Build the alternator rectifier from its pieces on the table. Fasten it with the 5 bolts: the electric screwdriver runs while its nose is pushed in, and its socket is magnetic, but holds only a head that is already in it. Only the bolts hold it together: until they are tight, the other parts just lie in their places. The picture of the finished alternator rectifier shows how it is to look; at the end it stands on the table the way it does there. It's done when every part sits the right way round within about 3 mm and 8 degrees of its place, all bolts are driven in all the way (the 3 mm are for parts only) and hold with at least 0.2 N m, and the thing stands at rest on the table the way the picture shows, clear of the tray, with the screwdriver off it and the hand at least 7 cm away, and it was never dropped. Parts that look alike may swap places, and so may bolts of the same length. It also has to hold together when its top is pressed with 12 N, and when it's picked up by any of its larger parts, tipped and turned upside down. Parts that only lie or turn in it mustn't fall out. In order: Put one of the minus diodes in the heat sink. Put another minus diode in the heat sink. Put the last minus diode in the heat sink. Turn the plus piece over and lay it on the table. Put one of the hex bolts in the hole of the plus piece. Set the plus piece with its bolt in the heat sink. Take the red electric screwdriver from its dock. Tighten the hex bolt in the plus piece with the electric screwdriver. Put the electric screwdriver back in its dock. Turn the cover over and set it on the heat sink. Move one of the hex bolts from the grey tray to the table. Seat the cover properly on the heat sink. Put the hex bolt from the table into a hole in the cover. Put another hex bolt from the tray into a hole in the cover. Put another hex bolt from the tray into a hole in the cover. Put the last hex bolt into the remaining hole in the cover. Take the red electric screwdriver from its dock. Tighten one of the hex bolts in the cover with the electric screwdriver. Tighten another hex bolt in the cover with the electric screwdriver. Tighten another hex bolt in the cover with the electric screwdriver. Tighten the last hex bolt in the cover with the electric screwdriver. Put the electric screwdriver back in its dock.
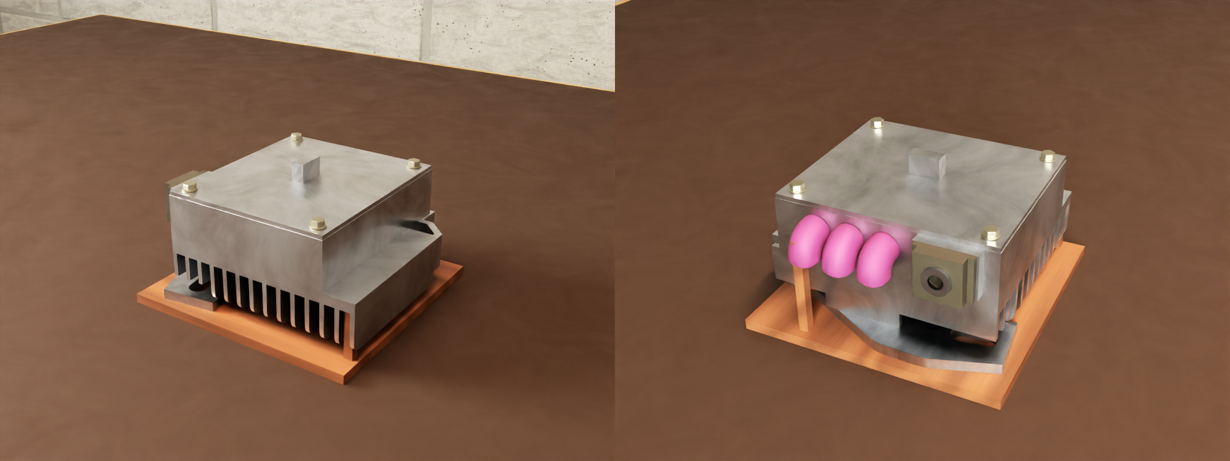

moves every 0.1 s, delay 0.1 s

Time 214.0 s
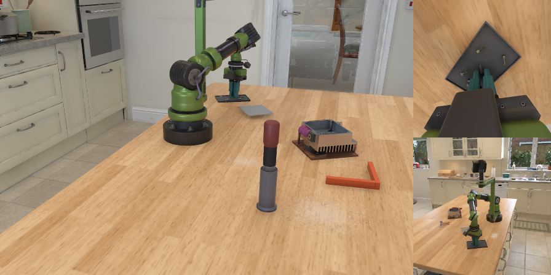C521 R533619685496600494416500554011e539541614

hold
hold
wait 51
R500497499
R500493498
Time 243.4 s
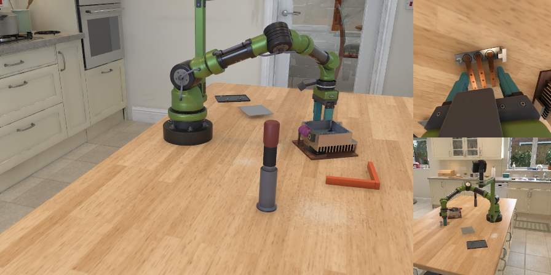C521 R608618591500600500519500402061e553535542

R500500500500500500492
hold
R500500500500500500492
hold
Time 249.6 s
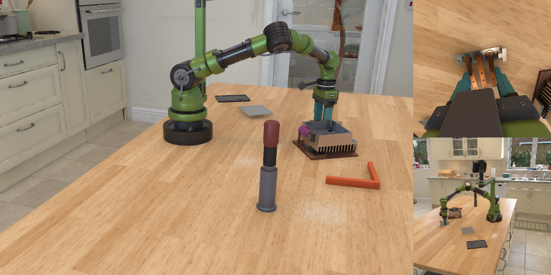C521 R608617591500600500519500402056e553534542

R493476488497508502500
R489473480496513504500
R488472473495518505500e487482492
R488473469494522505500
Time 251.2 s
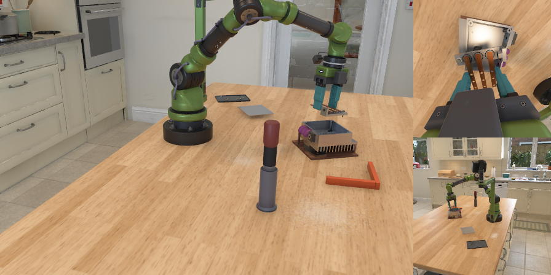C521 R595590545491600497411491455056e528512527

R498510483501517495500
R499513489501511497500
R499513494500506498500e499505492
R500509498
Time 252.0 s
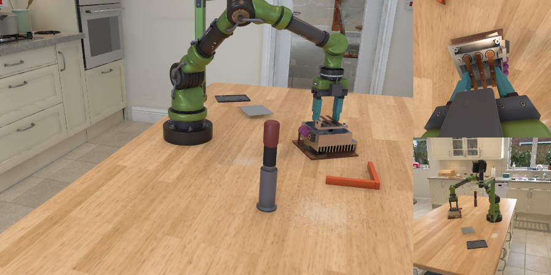C521 R594597537498600500402498482056e524512521

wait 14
R500501500
R501503500
R501506500500500499500
R501507500
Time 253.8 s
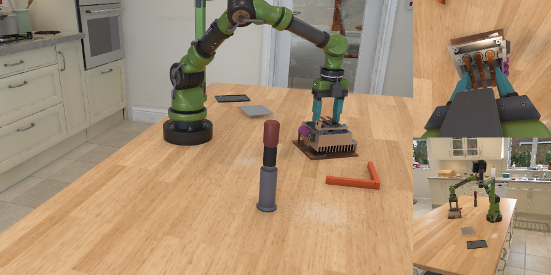C521 R594598537498600500402498482056e524513521

R501508500
R500509500
R499510499
R499510499
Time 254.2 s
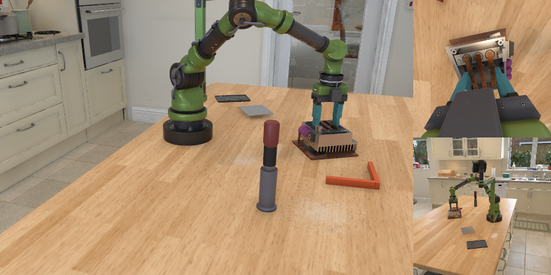C521 R594602537499600500402499482056e525514521

R500509499
R500508499
R500506500
R499504500
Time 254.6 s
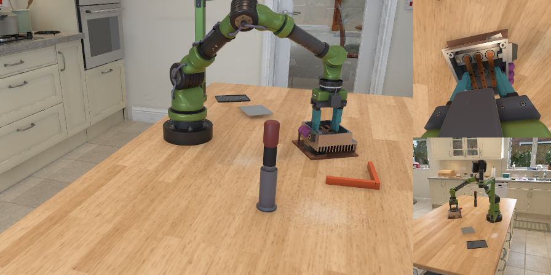C521 R594606536499600500402499482056e526515520

R500503500
R500503499
hold
hold
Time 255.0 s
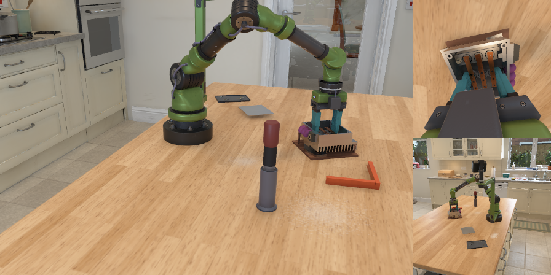C521 R594607536499600500402499482056e526516519

R499501500
hold
hold
hold
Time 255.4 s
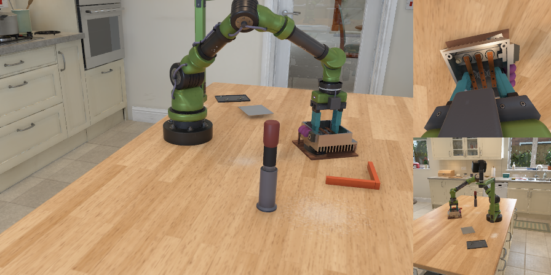C521 R594607536500600500402500482056e526516519

hold
R499502499
hold
hold
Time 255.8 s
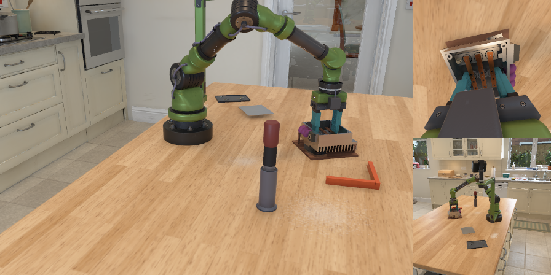C521 R594607536500600500402500482056e526516519

hold
hold
hold
hold
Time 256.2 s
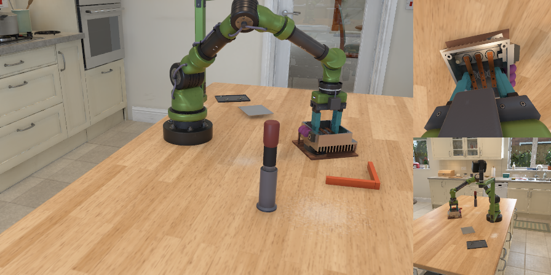C521 R594607536500600500402500482056e526516519

hold
R498500499
hold
hold
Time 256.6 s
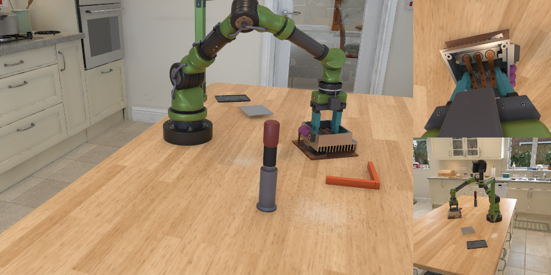C521 R594607536500600500402500482056e526516519

hold
R499500498
R499500499
hold
R499500500
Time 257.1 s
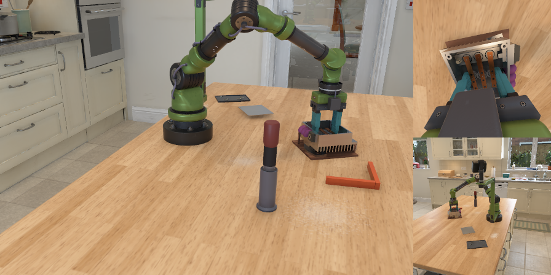C521 R594607536500600500402500482056e526516519

R498500500
hold
R497501499
R498501499
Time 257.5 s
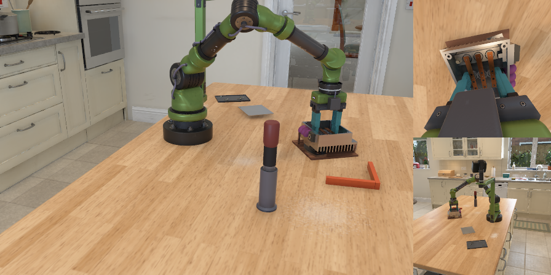C521 R594607536500600500402500481056e526516519

hold
hold
hold
hold
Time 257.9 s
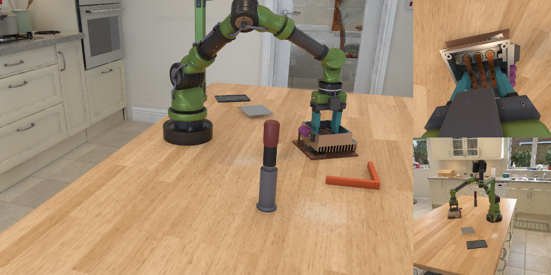C521 R594607536500600500402500482056e526516519

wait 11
R499500500
R499501500500501501514
R499501500500501501507
hold
hold
R501500500500500500500
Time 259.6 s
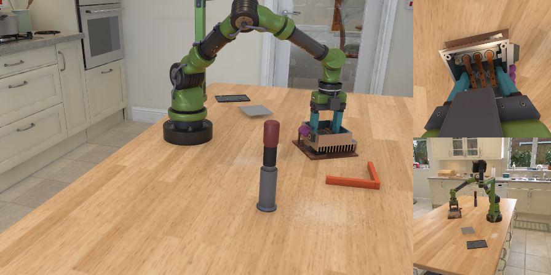C521 R594608536499600500402499482066e526516519

hold
hold
R500500500
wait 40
R500499500
R500496500
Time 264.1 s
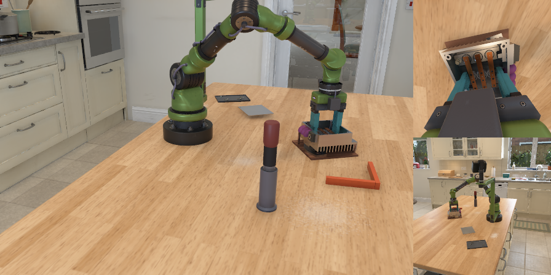C521 R594608536499600500402499482063e526516519

R500491500
R501487500
R499483497500501500500e494495500
R496480494500503501492
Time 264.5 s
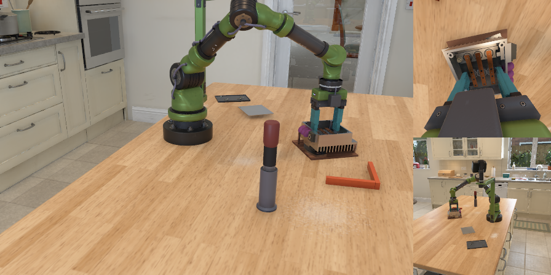C521 R594604536499600500402499482063e525515520

R491477487499506502500
R485474479499510503500
R479473470499514504500
R474473465500516505500
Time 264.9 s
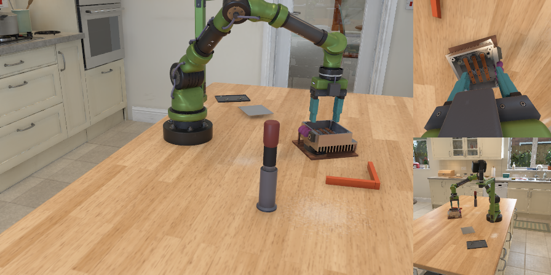C521 R591596532498600499401497489063e520510521

R473473463499518505497e477488501
R473473462499519504500
R472474462499519504500
R472475460500519503500
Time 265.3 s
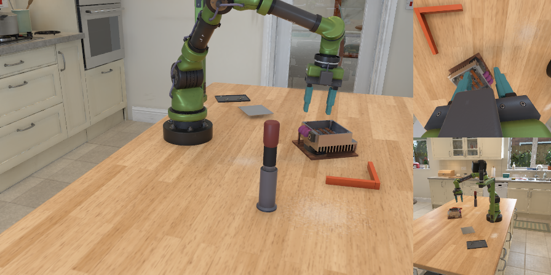C521 R580584517491600500401491514052e510504522

R472477460500518502500
R472480459499519502500e489493506
R473481458499519501500e494494508
R474481457499519500500e497496507
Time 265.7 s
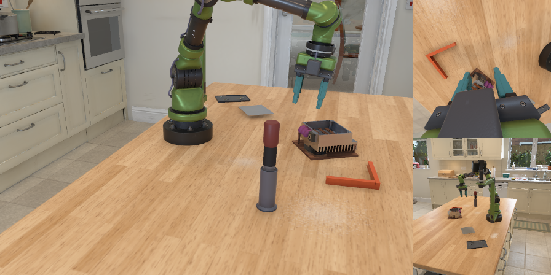C521 R566572498488599503411488544052e503500525

R473483456499519500500
R471486456499519499500e497499500
R469489455498519498500
R470489455497519497500e499502496
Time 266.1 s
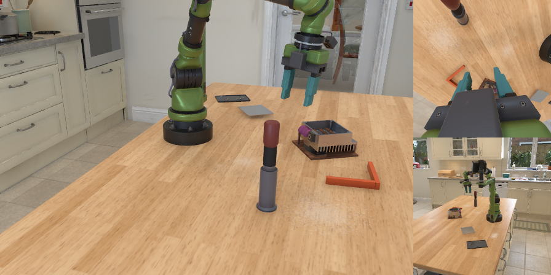C521 R554565479490599505428489568052e501499526

R470493454497519496500
R472494455497517496500e500507489
R475498459497515496500
R483503467497511497500e503508488
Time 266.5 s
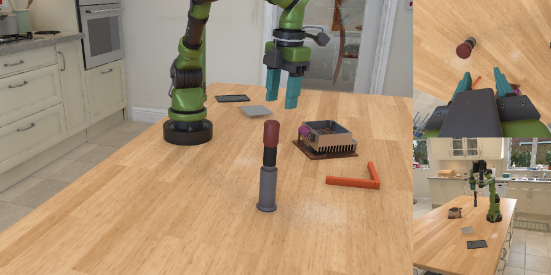C521 R541561459497600503449496586052e500501522

R489505476498508498500
R496505487
R498504494
R500501498499500500500
